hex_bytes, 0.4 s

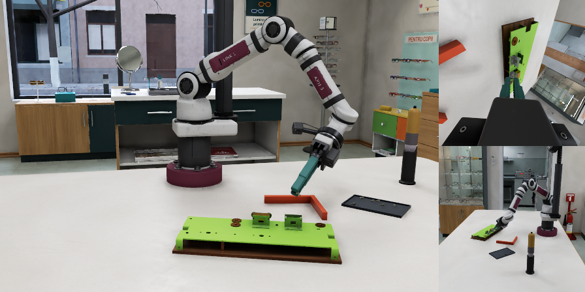R 176 298 970, -56 58 -60, -11 -76 -64, 6. Camera 385, 0 20 98, 100 -1 0

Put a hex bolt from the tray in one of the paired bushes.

6448DD9A965474E214FEE
